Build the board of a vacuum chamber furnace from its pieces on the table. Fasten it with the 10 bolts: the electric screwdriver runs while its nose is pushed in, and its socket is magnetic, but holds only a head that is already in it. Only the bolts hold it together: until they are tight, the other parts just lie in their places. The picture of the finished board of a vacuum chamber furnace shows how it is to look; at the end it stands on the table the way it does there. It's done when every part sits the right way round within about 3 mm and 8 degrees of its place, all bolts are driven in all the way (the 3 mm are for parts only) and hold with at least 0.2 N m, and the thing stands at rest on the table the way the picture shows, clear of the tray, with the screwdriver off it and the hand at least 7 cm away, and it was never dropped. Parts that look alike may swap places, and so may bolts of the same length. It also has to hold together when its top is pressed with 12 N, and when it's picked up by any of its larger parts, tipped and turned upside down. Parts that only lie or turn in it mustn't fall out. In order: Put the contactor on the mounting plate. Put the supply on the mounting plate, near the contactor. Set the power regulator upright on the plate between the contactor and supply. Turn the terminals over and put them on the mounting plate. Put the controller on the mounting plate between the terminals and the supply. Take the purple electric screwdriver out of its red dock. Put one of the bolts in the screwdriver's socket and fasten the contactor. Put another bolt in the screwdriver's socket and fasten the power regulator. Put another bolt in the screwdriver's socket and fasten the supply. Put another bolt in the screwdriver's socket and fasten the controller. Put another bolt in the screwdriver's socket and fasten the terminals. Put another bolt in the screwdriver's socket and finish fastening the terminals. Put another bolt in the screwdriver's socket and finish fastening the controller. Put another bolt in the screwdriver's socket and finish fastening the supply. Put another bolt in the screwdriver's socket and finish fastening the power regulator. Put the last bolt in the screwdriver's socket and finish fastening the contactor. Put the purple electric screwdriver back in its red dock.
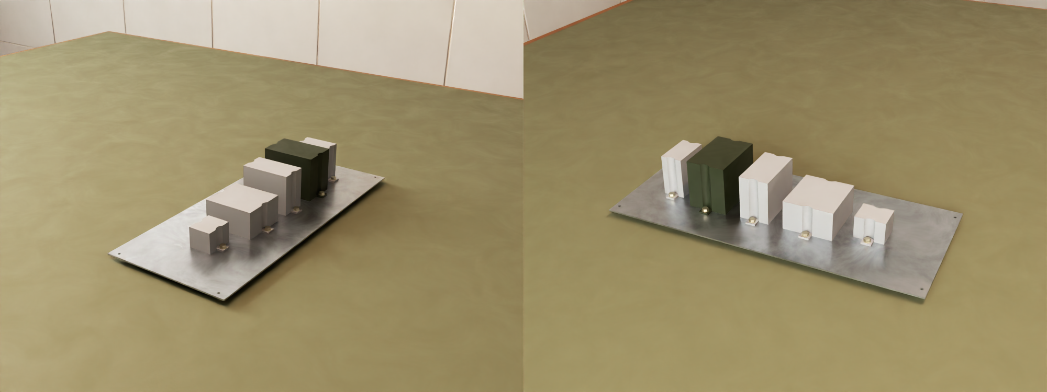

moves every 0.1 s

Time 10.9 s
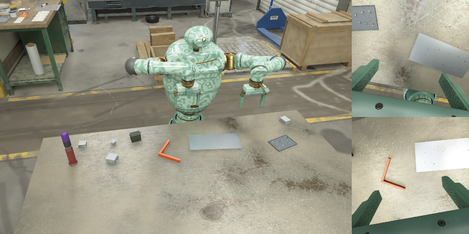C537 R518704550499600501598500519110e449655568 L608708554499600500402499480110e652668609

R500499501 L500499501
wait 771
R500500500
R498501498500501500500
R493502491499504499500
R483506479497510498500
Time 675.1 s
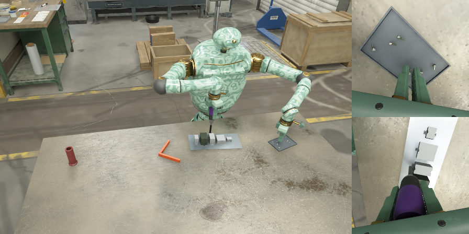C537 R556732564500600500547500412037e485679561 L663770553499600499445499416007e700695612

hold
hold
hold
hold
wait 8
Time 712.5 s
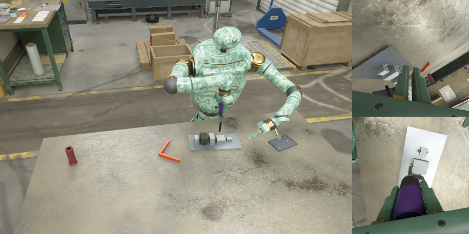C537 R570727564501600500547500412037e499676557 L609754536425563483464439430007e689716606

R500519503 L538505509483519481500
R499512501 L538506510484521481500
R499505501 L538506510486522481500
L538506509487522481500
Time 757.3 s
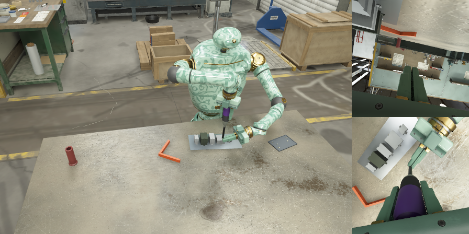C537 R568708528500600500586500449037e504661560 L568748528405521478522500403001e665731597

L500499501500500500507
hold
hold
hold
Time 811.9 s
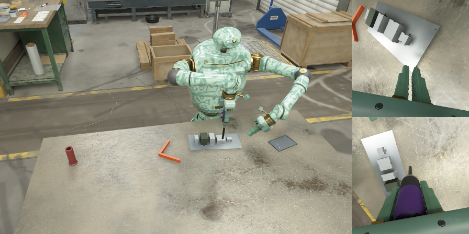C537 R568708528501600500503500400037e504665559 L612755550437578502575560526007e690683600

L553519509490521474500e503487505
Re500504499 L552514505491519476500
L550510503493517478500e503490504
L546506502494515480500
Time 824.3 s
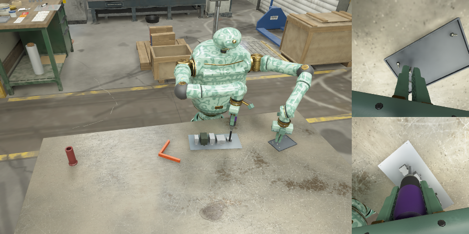C537 R584732551501600500463500407037e513683554 L658770552501600500596500473007e693679604

hold
hold
hold
hold
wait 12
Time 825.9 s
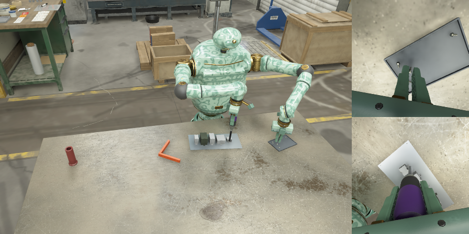C537 R584732551501600500463500407037e513683554 L658770552501600500596500473007e693679604

hold
hold
hold
hold
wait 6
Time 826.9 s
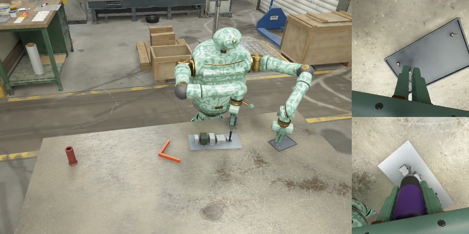C537 R584732551501600500463500407037e513683554 L658770552501600500596500473007e693679604

hold
hold
hold
hold
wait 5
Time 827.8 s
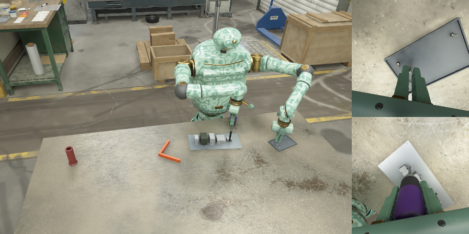C537 R584732551501600500463500407037e513683554 L658770552501600500596500473007e693679604

hold
hold
hold
hold
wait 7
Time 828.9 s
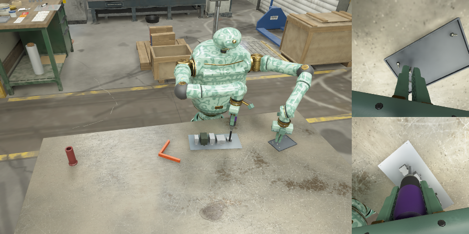C537 R584732551501600500463500407037e513683554 L658770552501600500596500473007e693679604

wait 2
R500499501 L500500501
R501500503 L501502502499501499500
R501500505499501500500 L501503502499503499500
R501500504 L501504502500503500500
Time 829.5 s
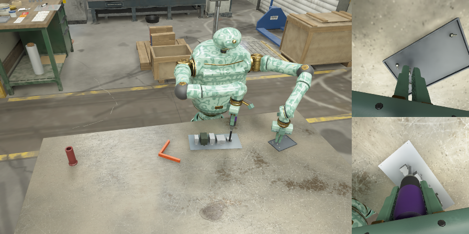C537 R585733551501600499463500407037e513683554 L658771552501600499596498471007e694680604

R501500503 L501504501500503500500
R501501503 L501505501500503500500
R500501503 L500504500
R499501502 L500504500
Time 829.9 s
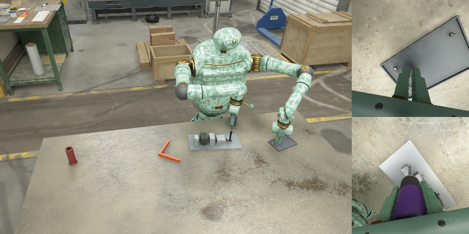C537 R585734552501600499463499407037e513684554 L658773552501600500594499467007e694681603

L500504501
R499500501 L500503502
R500499500 L500502502
R500499499
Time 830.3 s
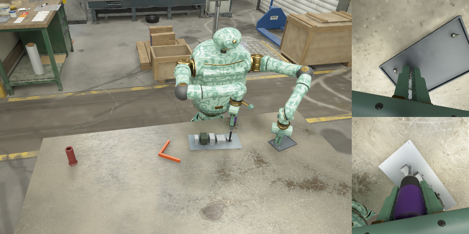C537 R585734552501600499463499407037e513684554 L658774553501600500594499467007e694682603

R500499498
hold
R500499501
R500499502
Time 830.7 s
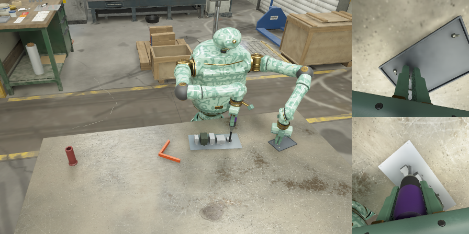C537 R585734552501600499463499407037e513684554 L658774553501600500594499467007e694682603

hold
hold
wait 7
R499496501
R499494501
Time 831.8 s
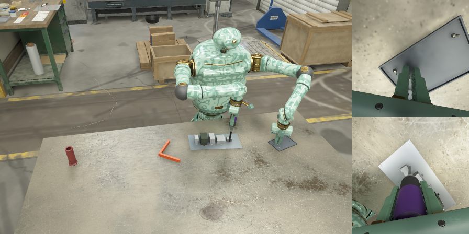C537 R585734552501600499463499407037e513684554 L658774553501600500594499467007e694682603

R499493500
R500495500
hold
hold
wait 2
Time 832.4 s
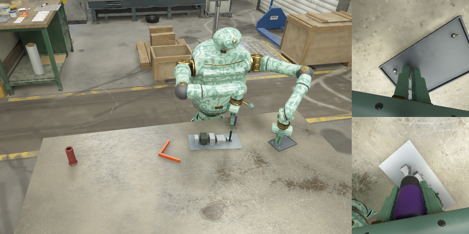C537 R585733552501600499463499407037e513683554 L658774553501600500594499467007e694682603

hold
hold
hold
hold
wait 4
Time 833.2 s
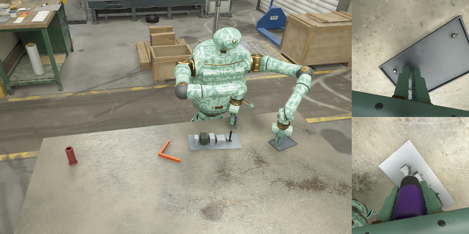C537 R585733552501600499463499407037e513683554 L658774553501600500594499467007e694682603

hold
hold
hold
hold
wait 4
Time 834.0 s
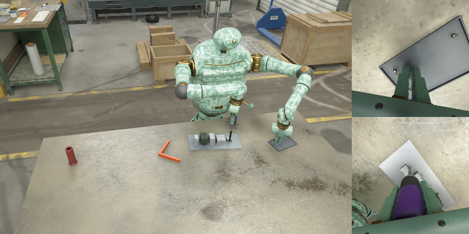C537 R585733552501600499463499407037e513683554 L658774553501600500594499467007e694682603

hold
hold
hold
hold
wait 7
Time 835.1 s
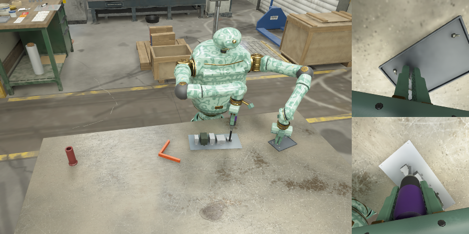C537 R585733552501600499463499407037e513683554 L658774553501600500594499467007e694682603

hold
hold
hold
hold
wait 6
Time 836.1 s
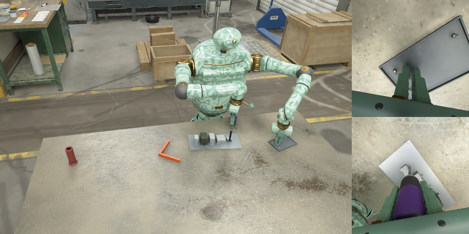C537 R585733552501600499463499407037e513683554 L658774553501600500594499467007e694682603

hold
hold
hold
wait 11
R500499501
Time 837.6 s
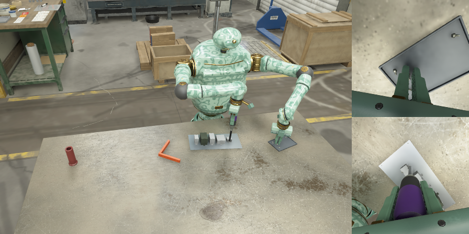C537 R585733552501600499463499407037e513683554 L658774553501600500594499467007e694682603

R500500501
R500501502
hold
R500500502501500499500
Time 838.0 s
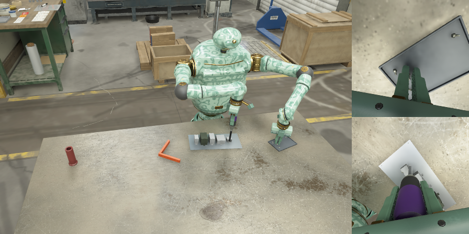C537 R585733552501600499463499407037e513683554 L658774553501600500594499467007e694682603

R500500502
R500501502500500500500
R500501502
R500500501
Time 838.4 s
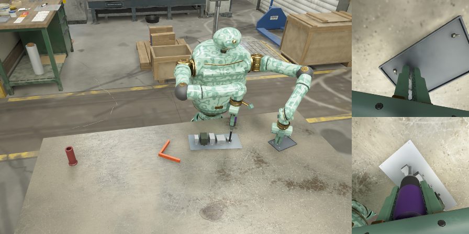C537 R585734552501600499463500407037e513684554 L658774553501600500594499467007e694682603

R500499499
R500499499
hold
hold
R500499501
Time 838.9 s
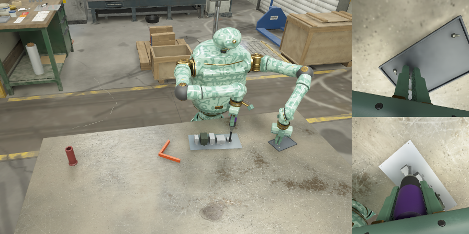C537 R585735552501600500463500407037e513684554 L658774553501600500594499467007e694682603

hold
hold
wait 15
L500499500500500500503
R500499501 L500499500500500500503
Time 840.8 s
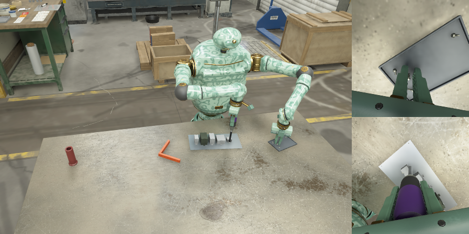C537 R585735552501600500463500407037e513684554 L658774552501600500594499467010e694682603

R500501501 L500499501500500500496
R500503501
R500503501 L500500501500500500495
R500504501
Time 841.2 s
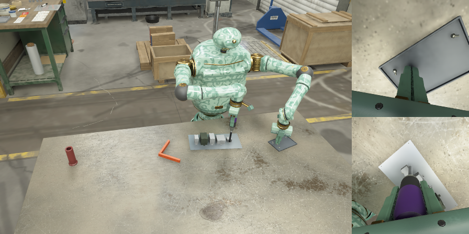C537 R585736552501600499463500407037e513685554 L658774553501600500594499467001e694682603

R500504501
R500503501
hold
hold
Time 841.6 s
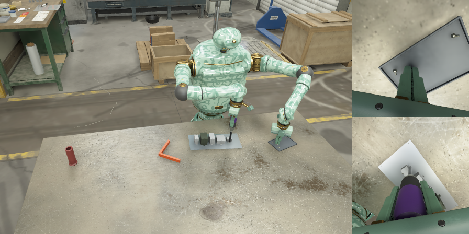C537 R585736552501600499463500407037e513685554 L658774553501600500594499467001e694682603

R500503500
hold
hold
hold
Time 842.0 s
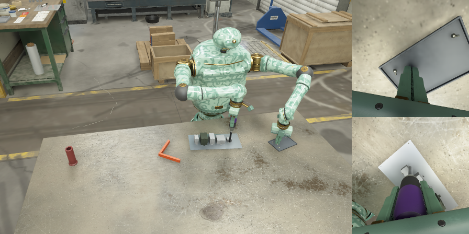C537 R585736552501600499463500407037e513685554 L658774553501600500594499467001e694682603

hold
hold
hold
hold
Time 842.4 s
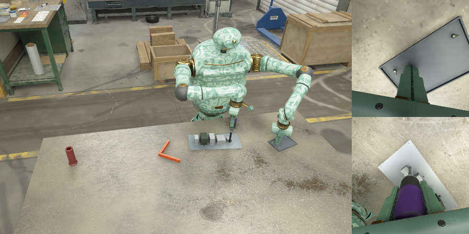C537 R585736552501600499463500407037e513685554 L658774553501600500594499467001e694682603

R499503501
hold
hold
R500503500
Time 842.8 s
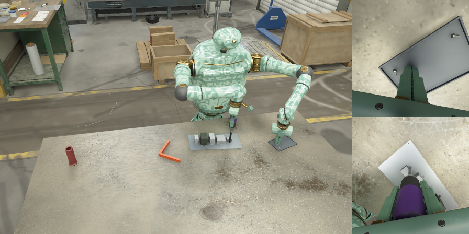C537 R585737552501600499463500407037e513686554 L658774553501600500594499467001e694682603

hold
hold
hold
R500503500
